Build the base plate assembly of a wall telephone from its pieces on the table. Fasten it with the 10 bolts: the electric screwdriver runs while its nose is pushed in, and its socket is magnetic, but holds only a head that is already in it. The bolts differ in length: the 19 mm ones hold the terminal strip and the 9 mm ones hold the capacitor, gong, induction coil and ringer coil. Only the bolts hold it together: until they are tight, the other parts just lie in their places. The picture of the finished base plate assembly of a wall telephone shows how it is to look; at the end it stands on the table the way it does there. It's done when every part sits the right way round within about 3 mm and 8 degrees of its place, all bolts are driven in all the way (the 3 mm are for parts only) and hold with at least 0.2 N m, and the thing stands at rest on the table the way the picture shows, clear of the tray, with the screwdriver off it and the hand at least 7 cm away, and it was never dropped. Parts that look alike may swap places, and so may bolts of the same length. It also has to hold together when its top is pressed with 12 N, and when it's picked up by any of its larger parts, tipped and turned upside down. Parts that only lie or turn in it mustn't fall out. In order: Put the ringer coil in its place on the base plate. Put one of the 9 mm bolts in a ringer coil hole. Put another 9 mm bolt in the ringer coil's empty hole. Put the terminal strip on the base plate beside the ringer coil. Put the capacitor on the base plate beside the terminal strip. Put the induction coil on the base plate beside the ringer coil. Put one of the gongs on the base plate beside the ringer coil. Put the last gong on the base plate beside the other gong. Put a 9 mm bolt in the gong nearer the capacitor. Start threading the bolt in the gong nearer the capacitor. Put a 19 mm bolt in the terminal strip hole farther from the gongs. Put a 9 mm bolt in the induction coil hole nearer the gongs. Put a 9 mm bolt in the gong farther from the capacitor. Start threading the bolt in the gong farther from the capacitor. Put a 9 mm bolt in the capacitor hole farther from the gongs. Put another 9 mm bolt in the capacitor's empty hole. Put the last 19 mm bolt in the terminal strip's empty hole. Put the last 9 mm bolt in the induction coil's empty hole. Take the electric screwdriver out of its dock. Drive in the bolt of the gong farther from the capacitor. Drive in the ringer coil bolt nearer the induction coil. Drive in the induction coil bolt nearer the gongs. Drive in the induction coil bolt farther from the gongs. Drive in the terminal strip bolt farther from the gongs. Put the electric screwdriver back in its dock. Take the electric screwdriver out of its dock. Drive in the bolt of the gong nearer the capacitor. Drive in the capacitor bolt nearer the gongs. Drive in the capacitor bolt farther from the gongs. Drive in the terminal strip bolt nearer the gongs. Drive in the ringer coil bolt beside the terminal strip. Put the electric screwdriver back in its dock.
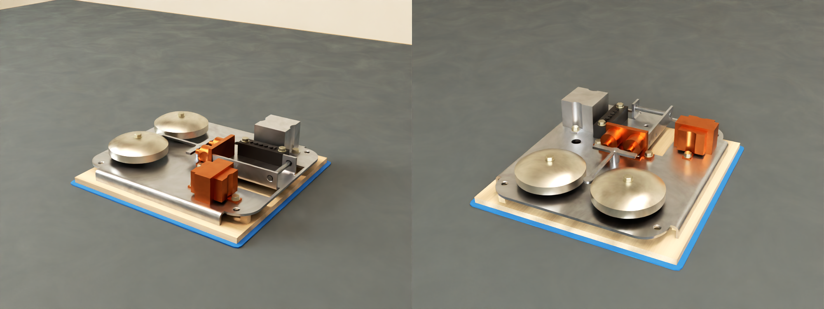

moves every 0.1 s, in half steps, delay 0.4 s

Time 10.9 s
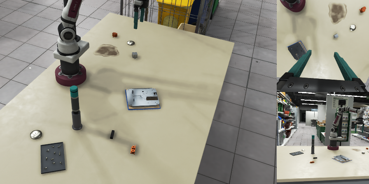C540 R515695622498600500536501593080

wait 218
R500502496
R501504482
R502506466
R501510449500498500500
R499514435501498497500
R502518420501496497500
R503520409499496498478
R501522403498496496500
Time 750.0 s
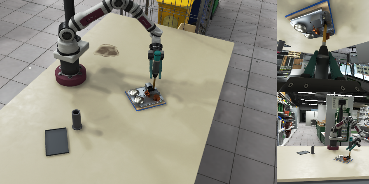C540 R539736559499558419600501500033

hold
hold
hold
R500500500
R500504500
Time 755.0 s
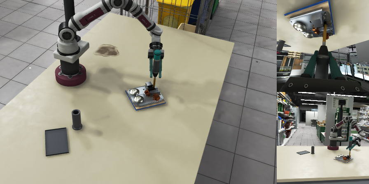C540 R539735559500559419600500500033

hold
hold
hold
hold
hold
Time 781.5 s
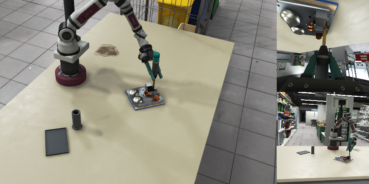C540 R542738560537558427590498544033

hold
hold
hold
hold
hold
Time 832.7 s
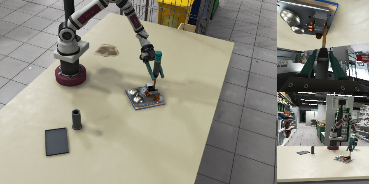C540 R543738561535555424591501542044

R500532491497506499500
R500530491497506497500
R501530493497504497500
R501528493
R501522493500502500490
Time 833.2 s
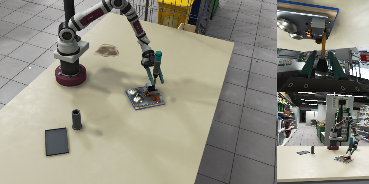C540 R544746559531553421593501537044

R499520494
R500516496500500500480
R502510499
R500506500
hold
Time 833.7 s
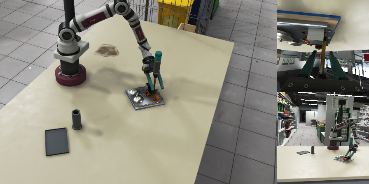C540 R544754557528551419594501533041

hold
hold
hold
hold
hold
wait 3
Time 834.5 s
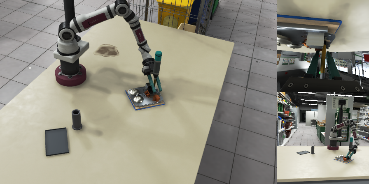C540 R544756556529551419594501534024

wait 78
R500500500500500500490
R501502502
R501504502
R499506503
R498506501
hold
R500504500
hold
R500502500
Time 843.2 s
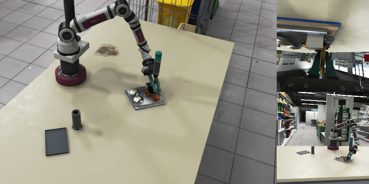C540 R544757557529551419594501534014

R500502500
hold
R499502498
hold
R500502500
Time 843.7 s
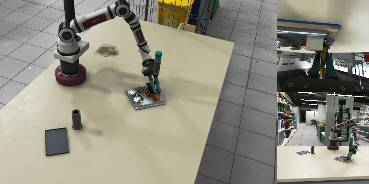C540 R544758557529551419594501534014

R500502500
R500502500
hold
R498504501
hold
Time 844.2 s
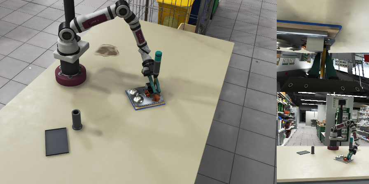C540 R544758556529551419594501534014

R500500500
hold
hold
hold
hold
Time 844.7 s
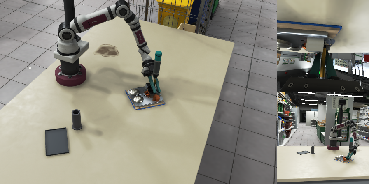C540 R544758556529550419594501534014

hold
hold
hold
hold
hold
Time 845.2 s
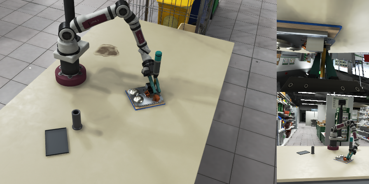C540 R544758556529551419594501534014

hold
hold
hold
hold
hold
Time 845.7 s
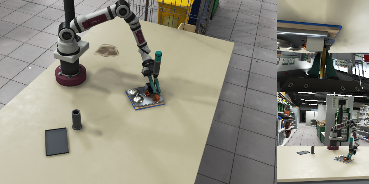C540 R544758556529551419594501534014

hold
hold
hold
hold
hold
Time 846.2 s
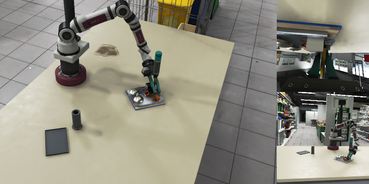C540 R544758556529551419594501534014

hold
hold
hold
hold
hold
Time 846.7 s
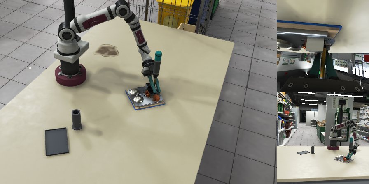C540 R544758556529551419594501534014

hold
hold
hold
hold
hold
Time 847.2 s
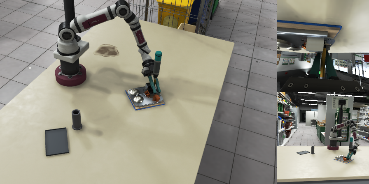C540 R544758556529551419594501534014

hold
hold
hold
hold
hold
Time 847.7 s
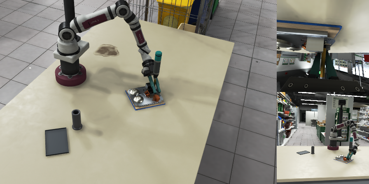C540 R544758556529551419594501534014

hold
hold
hold
hold
hold
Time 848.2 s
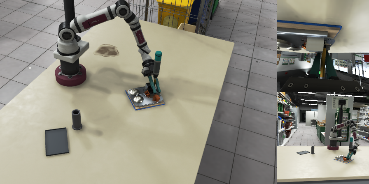C540 R544758556529551419594501534014

hold
R499500503
R501502502
R502504504
hold
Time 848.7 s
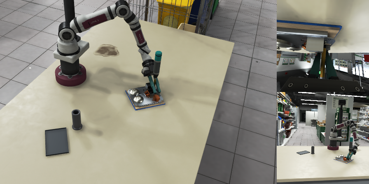C540 R544758556529551419594501534014

R501504502501498502486
hold
hold
hold
hold
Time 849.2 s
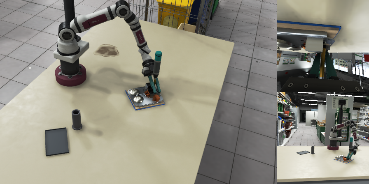C540 R544758557529550418594501534014

hold
hold
hold
hold
hold
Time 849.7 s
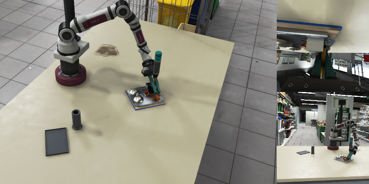C540 R544758557529550418594502534009

hold
hold
hold
hold
hold
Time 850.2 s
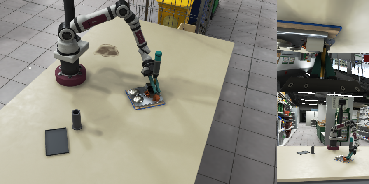C540 R544758557529550418594501534009

hold
hold
hold
hold
hold
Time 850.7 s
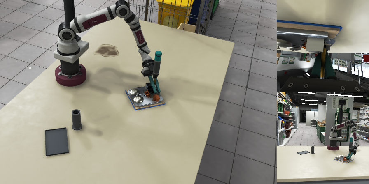C540 R544758557528550418594502534009

hold
hold
R499504503504500500500
hold
R499504503505500502500
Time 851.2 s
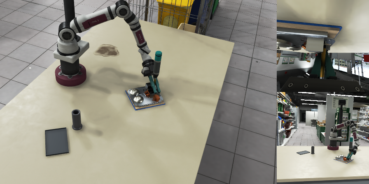C540 R544758557529550418594502534010

hold
hold
hold
hold
hold
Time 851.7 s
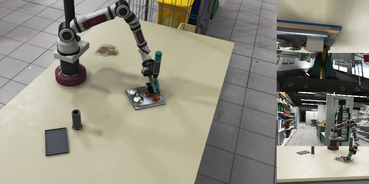C540 R544758557529551419594502534010

hold
hold
hold
hold
hold
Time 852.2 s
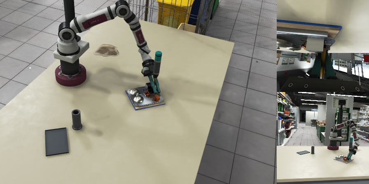C540 R544758557529551419594502534010

hold
hold
hold
R499504503505500502500
hold
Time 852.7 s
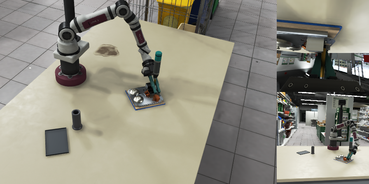C540 R544758557529551419594502534010

R499504503508500503500
hold
hold
hold
hold
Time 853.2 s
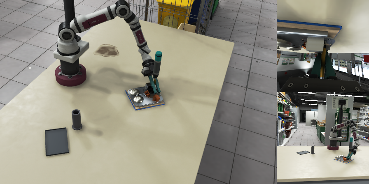C540 R544758556529551419594502534010

hold
hold
hold
hold
hold
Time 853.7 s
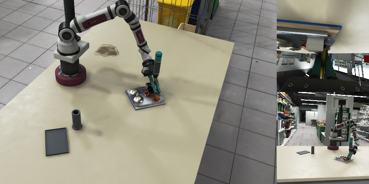C540 R544758556528552419594502534010

hold
hold
hold
hold
hold
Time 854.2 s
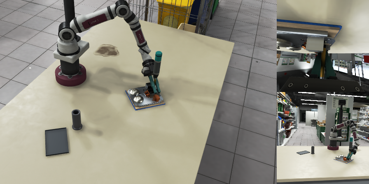C540 R544758557528552419594502534010

R501506502508500503500
R501506502510500502500
R501506502511500504500
hold
hold
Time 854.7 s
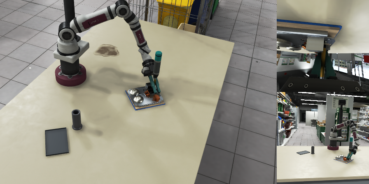C540 R544758557528552419594502534010

R499506503510500502500
hold
hold
hold
hold
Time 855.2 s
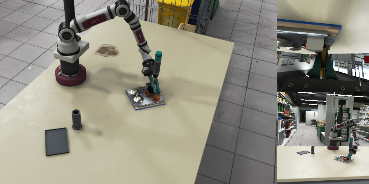C540 R544758557528553420594502534010

hold
hold
hold
hold
hold
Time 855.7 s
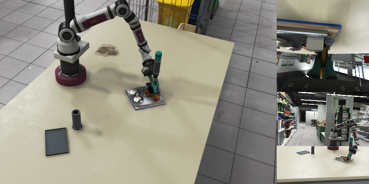C540 R544758557528553420594502534010

hold
hold
hold
hold
hold
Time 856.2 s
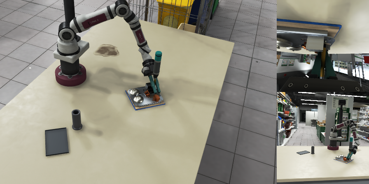C540 R544758557528553420594502534010

hold
hold
hold
hold
hold
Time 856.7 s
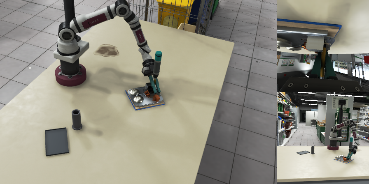C540 R544758557528553420594502534010

hold
hold
hold
hold
hold
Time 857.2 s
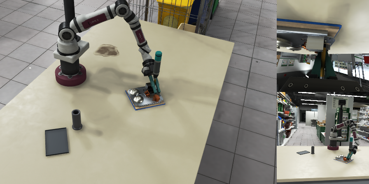C540 R544758557528553420594502534010

hold
hold
hold
hold
hold
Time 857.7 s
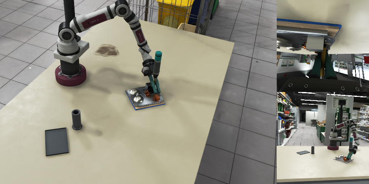C540 R544758557528554420594502534010

hold
hold
hold
hold
hold
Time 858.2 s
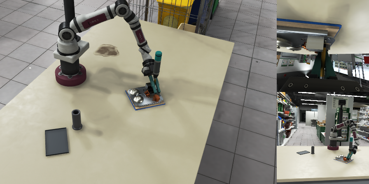C540 R544758557528554420594502534010

hold
hold
hold
hold
hold
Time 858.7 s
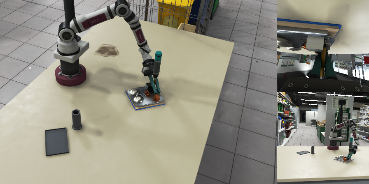C540 R544758557528554420594502534010

hold
hold
R501506502503500501500
R499504503500500500500
R499504503499500498500
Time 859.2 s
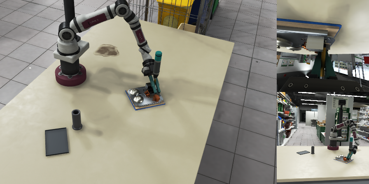C540 R544758557528554420594502534010

R498504501497500499515
R498504501498500501507
hold
hold
R501504502
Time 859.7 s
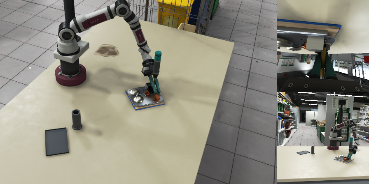C540 R544758557528553420594501534010

hold
hold
hold
hold
R501500502
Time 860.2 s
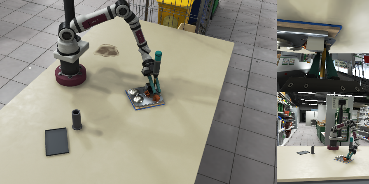C540 R544758556528552419594502534017

R499494503500502500500
R493484510500510500500
R489478516500518500500
R488480518498522501500
R488488518498520501500
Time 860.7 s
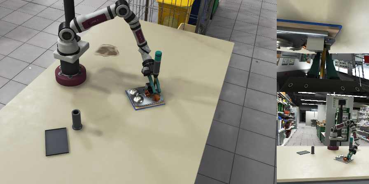C540 R544758557528552419594502534017

R494494511498512501500
hold
hold
hold
hold
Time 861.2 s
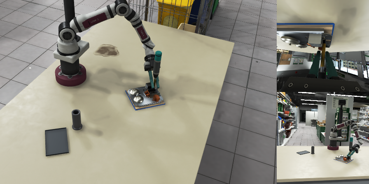C540 R541754561515551415598502518017

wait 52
R500500500500500500484
hold
hold
hold
hold
R500500500500500500500
hold
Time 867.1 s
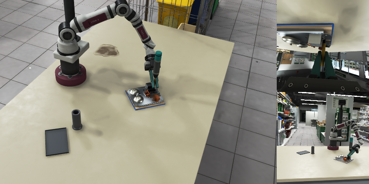C540 R541753561514551415598503518010

hold
hold
hold
hold
hold
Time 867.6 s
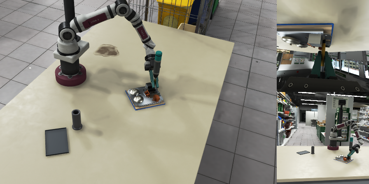C540 R541753561514551415598502518010

hold
hold
hold
hold
hold
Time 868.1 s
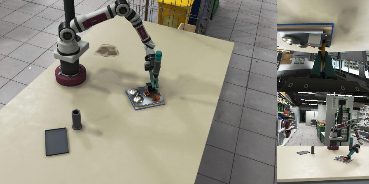C540 R541753561514551415598502518010

R498500501500498500500
R499498503500496500500
R501498502500494500500
R501498502501492502500
hold
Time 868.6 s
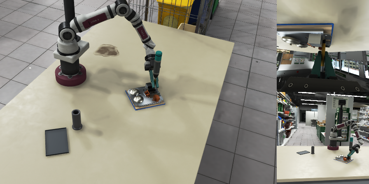C540 R541753561514551415598502518010

hold
hold
hold
hold
hold
